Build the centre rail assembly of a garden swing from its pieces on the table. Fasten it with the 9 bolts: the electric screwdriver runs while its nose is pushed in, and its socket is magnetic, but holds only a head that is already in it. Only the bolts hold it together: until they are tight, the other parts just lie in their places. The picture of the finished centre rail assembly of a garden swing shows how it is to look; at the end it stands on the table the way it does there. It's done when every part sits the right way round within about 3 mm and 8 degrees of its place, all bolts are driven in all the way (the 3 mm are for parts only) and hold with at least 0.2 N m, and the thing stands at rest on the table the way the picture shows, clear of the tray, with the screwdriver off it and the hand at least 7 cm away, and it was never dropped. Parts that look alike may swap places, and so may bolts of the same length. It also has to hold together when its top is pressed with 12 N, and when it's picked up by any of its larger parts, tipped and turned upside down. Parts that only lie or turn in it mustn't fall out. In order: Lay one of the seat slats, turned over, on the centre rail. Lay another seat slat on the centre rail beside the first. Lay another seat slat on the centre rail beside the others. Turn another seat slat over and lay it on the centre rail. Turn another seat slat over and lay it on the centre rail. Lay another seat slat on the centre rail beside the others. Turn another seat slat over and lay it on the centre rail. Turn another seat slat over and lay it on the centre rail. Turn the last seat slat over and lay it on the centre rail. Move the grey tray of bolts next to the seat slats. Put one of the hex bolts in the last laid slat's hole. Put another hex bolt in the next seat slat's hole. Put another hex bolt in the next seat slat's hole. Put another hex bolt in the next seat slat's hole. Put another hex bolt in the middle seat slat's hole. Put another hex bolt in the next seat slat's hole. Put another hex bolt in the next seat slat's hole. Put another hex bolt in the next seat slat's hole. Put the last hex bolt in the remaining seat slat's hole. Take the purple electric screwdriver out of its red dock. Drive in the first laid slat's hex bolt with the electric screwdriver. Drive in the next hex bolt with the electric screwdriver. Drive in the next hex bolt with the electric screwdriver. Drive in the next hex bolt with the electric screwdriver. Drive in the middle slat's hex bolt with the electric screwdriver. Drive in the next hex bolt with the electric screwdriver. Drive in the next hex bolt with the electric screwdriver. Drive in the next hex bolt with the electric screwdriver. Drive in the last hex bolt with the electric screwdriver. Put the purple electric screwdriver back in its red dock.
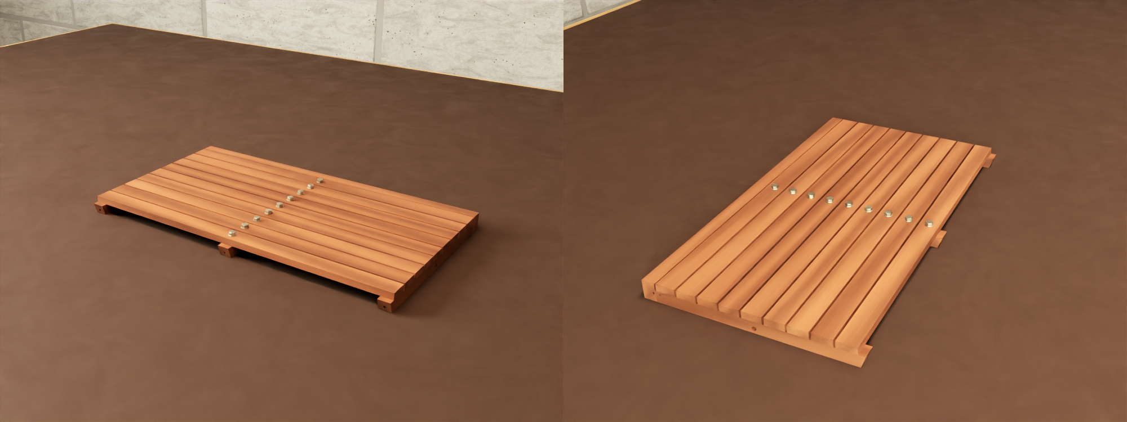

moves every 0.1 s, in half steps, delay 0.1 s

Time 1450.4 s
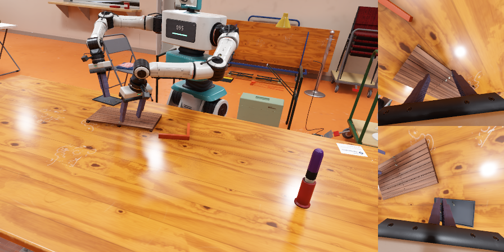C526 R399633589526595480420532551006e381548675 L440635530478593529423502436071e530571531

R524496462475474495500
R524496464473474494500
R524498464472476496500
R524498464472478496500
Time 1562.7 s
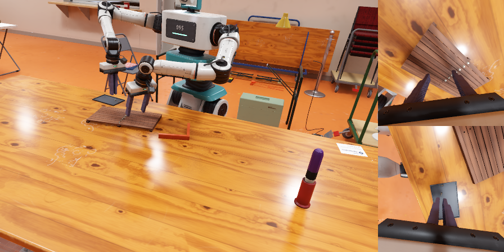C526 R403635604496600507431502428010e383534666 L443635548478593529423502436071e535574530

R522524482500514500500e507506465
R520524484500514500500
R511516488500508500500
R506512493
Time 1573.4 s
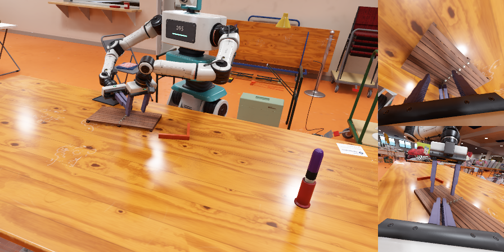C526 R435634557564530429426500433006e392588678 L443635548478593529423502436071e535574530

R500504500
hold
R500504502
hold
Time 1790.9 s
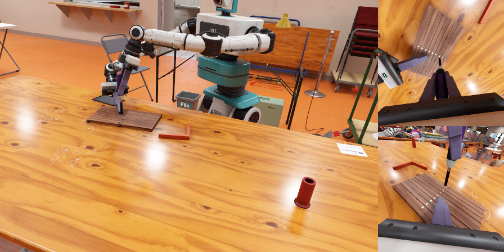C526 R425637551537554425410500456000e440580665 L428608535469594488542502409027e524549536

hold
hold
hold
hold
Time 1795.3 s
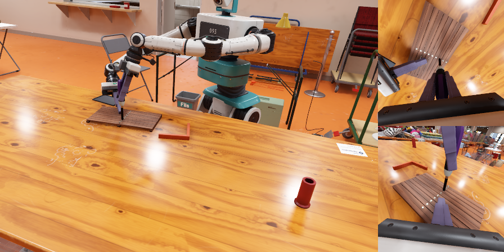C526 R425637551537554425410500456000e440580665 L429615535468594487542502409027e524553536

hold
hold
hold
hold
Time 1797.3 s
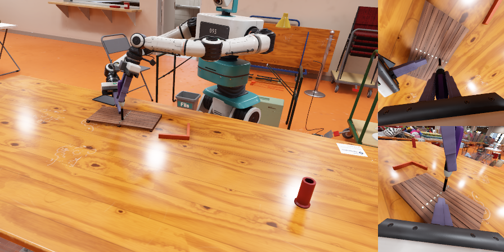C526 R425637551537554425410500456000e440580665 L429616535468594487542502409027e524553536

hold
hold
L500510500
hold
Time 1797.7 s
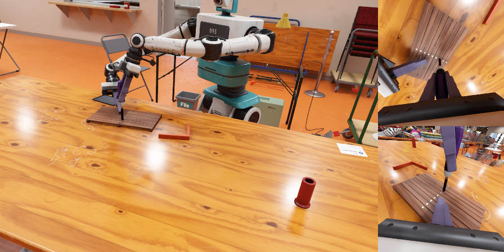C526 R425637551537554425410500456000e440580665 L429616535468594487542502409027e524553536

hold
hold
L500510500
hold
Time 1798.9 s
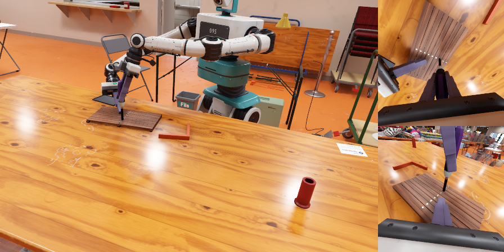C526 R425637551537554425410500456000e440580665 L429616535468594487542502409027e524553536

hold
hold
hold
L500508500
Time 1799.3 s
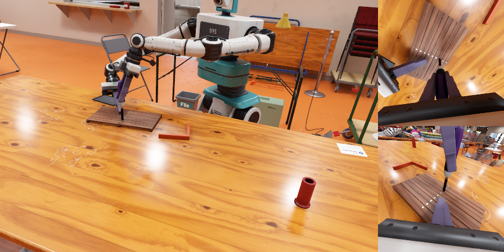C526 R425637551537554425410500456000e440580665 L429616535468594487542502409027e524553536

L500504500
L500496498
L500488498
L500480498
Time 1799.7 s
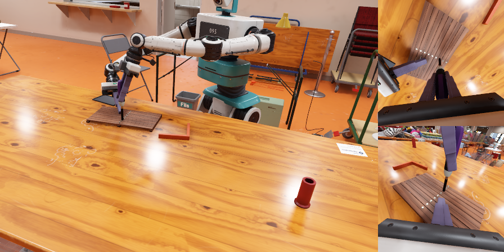C526 R425637551537554425410500456000e440580665 L429616535468594487542502409027e524553536

L499472494
L497472487
L495480485
L495482485
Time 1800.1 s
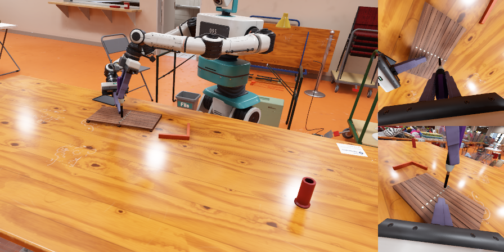C526 R425637551537554425410500456000e440580665 L428611534469594488542502409027e524550536

L497486487
L498492491
hold
hold
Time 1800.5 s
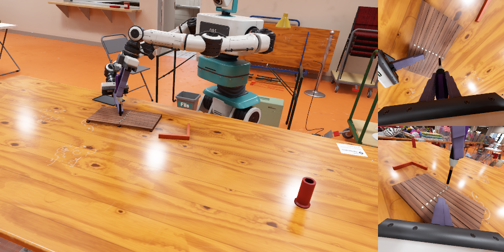C526 R425637551537554425410500456000e440580665 L428608531469594488542502409027e523549537

hold
hold
hold
hold
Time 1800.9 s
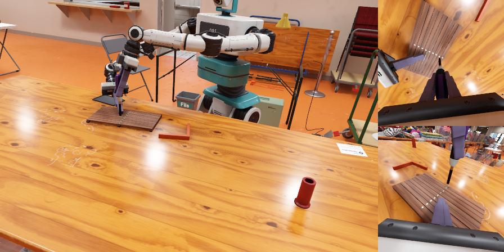C526 R425637551537554425410500456000e440580665 L428608531469594488542502409027e523549537

hold
hold
hold
hold
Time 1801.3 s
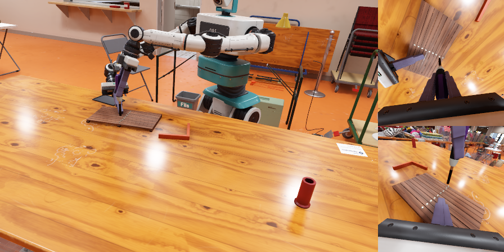C526 R425637551537554425410500456000e440580665 L428608531469594488542502409027e523549537

hold
hold
hold
hold
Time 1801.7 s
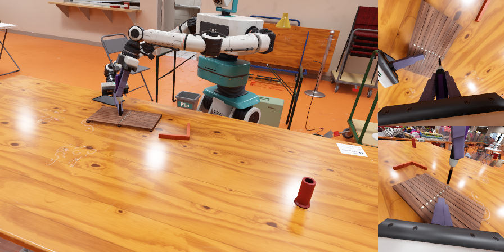C526 R425637551537554425410500456000e440580665 L428608531469594488542502409027e523549537

hold
hold
hold
hold
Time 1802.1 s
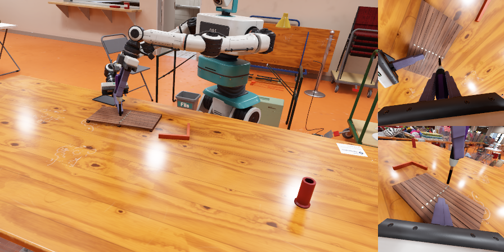C526 R425637551537554425410500456000e440580665 L428608531469594488542502409027e523549537

hold
hold
hold
hold
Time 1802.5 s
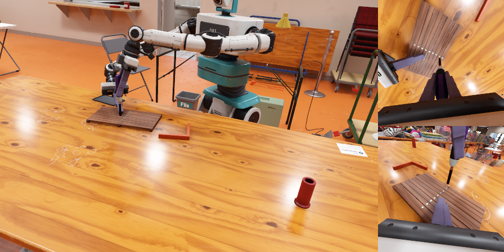C526 R425637551537554425410500456000e440580665 L428608531469594488542502409027e523549537

hold
hold
hold
hold
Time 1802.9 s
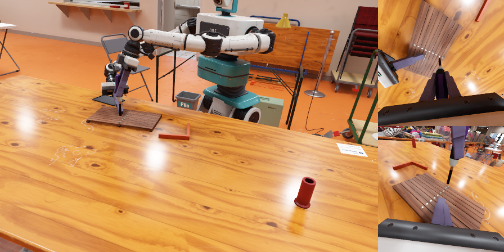C526 R425637551537554425410500456000e440580665 L428608531469594488542502409027e523549537

hold
hold
hold
hold
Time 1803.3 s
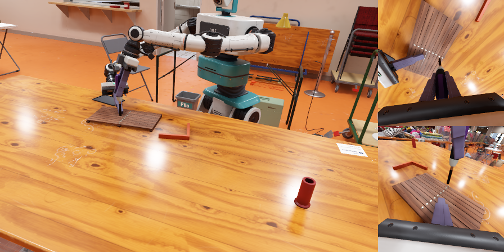C526 R425637551537554425410500456000e440580665 L428608531469594488542502409027e523549537

hold
hold
hold
hold
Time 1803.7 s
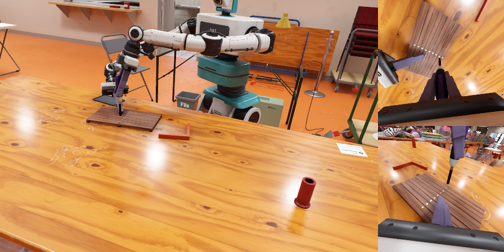C526 R425637551537554425410500456000e440580665 L428608531469594488542502409027e523549537

hold
hold
hold
hold
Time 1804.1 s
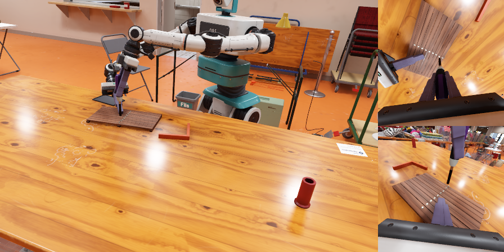C526 R425637551537554425410500456000e440580665 L428608531469594488542502409027e523549537

hold
hold
hold
hold
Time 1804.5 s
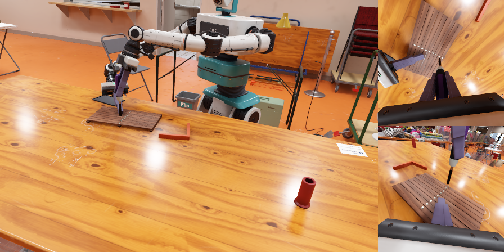C526 R425637551537554425410500456000e440580665 L428608531469594488542502409027e523549537

hold
hold
hold
hold
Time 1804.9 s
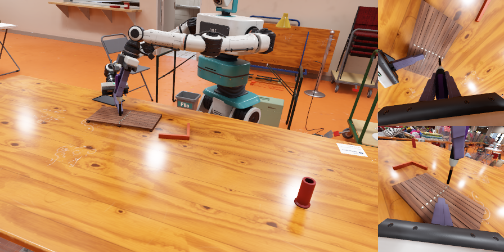C526 R425637551537554425410500456000e440580665 L428608531469594488542502409027e523549537

hold
hold
hold
hold
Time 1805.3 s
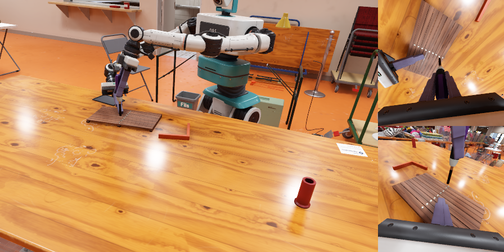C526 R425637551537554425410500456000e440580665 L428608531469594488542502409027e523549537

hold
hold
hold
hold
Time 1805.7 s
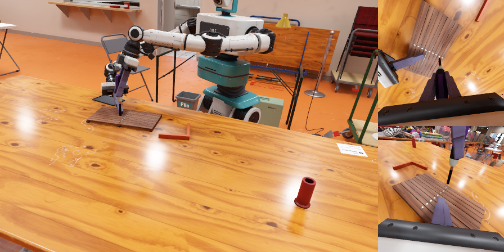C526 R425637551537554425410500456000e440580665 L428608531469594488542502409027e523549537

hold
hold
hold
hold
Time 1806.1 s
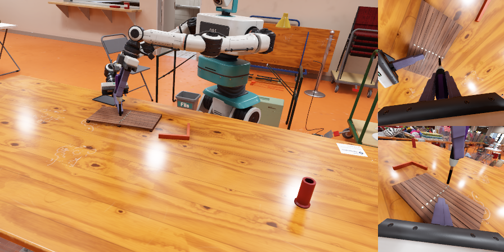C526 R425637551537554425410500456000e440580665 L428608531469594488542502409027e523549537

hold
hold
hold
hold
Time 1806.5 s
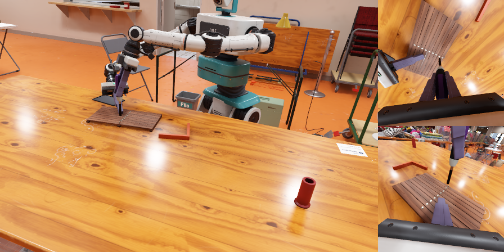C526 R425637551537554425410500456000e440580665 L428608531469594488542502409027e523549537

hold
hold
hold
hold
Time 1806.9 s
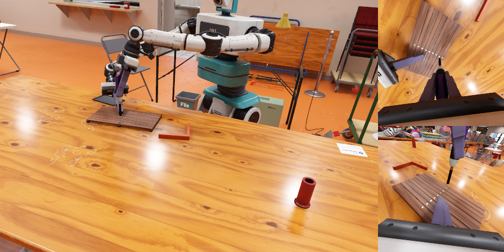C526 R425637551537554425410500456000e440580665 L428608531469594488542502409027e523549537

hold
hold
hold
hold
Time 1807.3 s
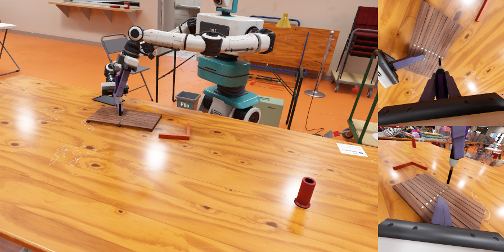C526 R425637551537554425410500456000e440580665 L428608531469594488542502409027e523549537

hold
hold
hold
hold
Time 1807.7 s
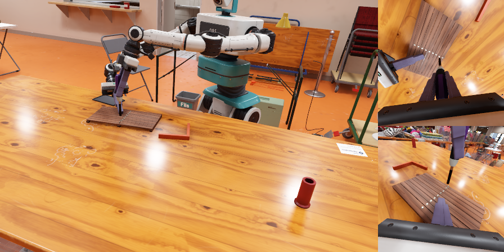C526 R425637551537554425410500456000e440580665 L428608531469594488542502409027e523549537

hold
hold
hold
hold
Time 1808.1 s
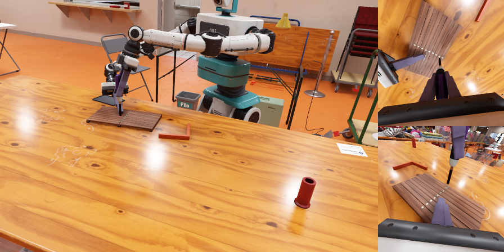C526 R425637551537554425410500456000e440580665 L428608531469594488542502409027e523549537

hold
hold
hold
hold
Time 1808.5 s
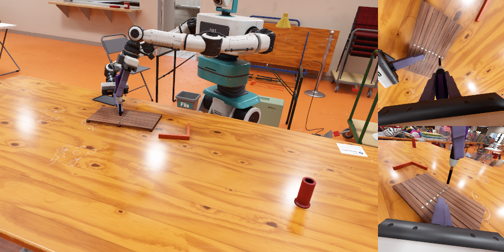C526 R425637551537554425410500456000e440580665 L428608531469594488542502409027e523549537

hold
hold
hold
hold
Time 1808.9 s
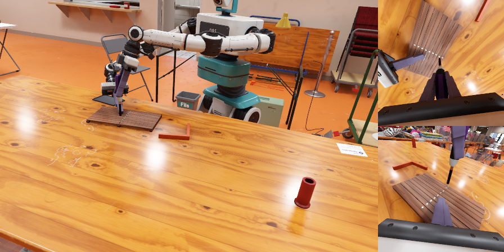C526 R425637551537554425410500456000e440580665 L428608531469594488542502409027e523549537

hold
hold
L500504500
L500508500
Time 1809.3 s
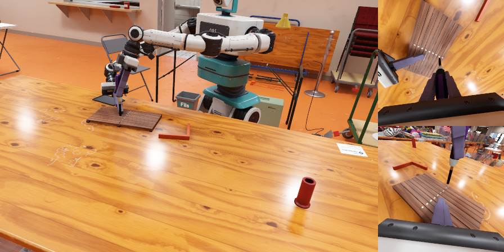C526 R425637551537554425410500456000e440580665 L428608531469594488542502409027e523549537

L500510500
L500510500
L500510500
L500508500
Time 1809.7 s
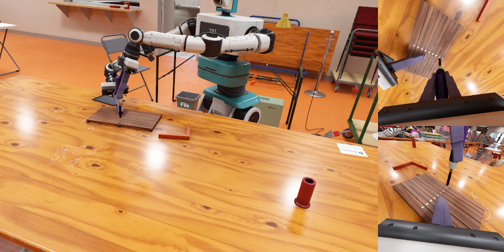C526 R425637551537554425410500456000e440580665 L428611531469594487542502409027e524550537

L500508500
L500508502
L500508500
L500506500
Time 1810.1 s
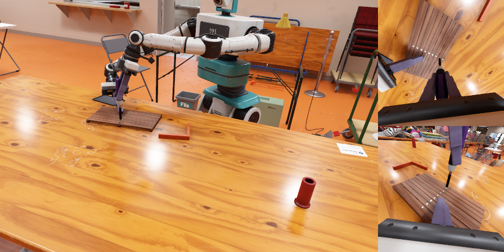C526 R425637551537554425410500456000e440580665 L428613531469594487542502409027e524551536

L502504500
L502504500
L500504500
L500508500
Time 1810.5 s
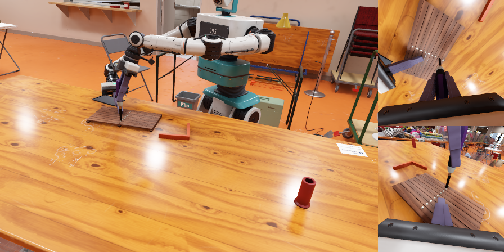C526 R425637551537554425410500456000e440580665 L428614531468594487542502409027e524552536

L500506500
L500510500
hold
L500510500
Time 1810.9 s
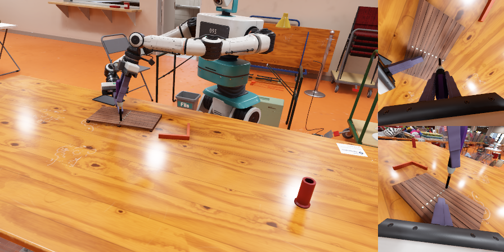C526 R425637551537554425410500456000e440580665 L428615531468594487542502409027e524552536

L500510500
hold
L500510500
L498512502
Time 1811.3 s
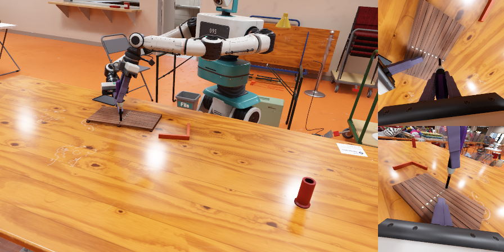C526 R425637551537554425410500456000e440580665 L428615531468594487542502409027e524552536

hold
hold
L500510500
hold
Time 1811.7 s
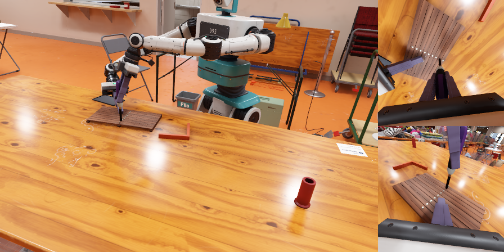C526 R425637551537554425410500456000e440580665 L428615531469594487542501409027e524552537

hold
hold
hold
hold
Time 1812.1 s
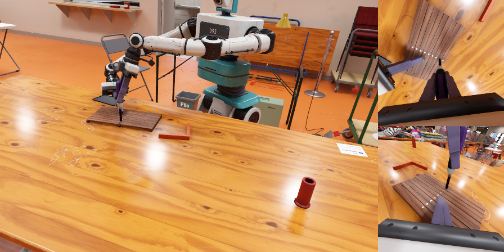C526 R425637551537554425410500456000e440580665 L428615531469594487542502409027e524552536

hold
hold
L500510500
hold
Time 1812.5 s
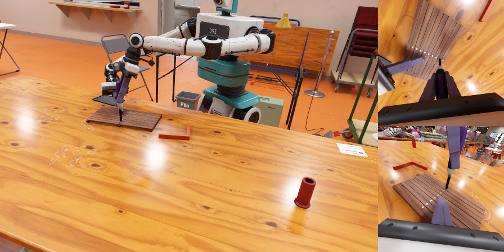C526 R425637551537554425410500456000e440580665 L428615531469594487542502409027e524552536

hold
L500510500
hold
hold
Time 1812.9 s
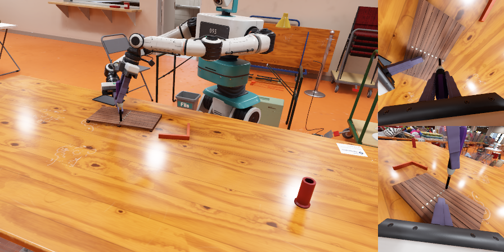C526 R425637551537554425410500456000e440580665 L428615531468594487542502409027e524552536

L500510500
hold
hold
L500510500
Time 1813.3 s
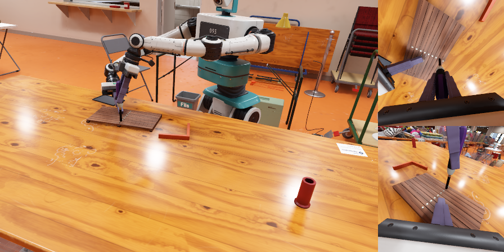C526 R425637551537554425410500456000e440580665 L428616531468594487542502409027e524553536

hold
hold
L500510500
hold
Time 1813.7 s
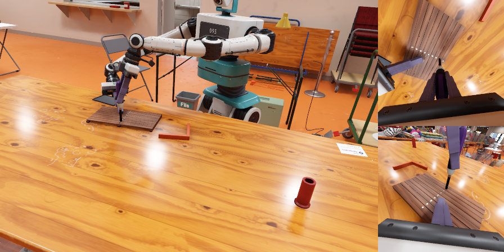C526 R425637551537554425410500456000e440580665 L428616531468594487542502409027e524553536

hold
hold
hold
L500510500
